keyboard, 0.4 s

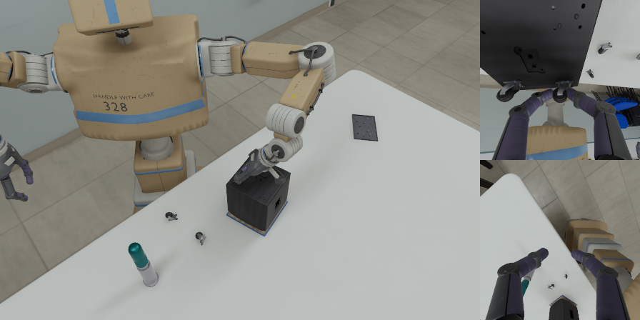R -570 728 534, 0 100 0, -12 0 99, 37, tips 0 -27 146, 0 26 146. L -11 834 659, -49 83 28, -54 -4 -84, 18, tips 0 18 146, 0 -17 147. Base. Camera 1038, -1 76 65, 100 2 0

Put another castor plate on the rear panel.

L> f6 x15
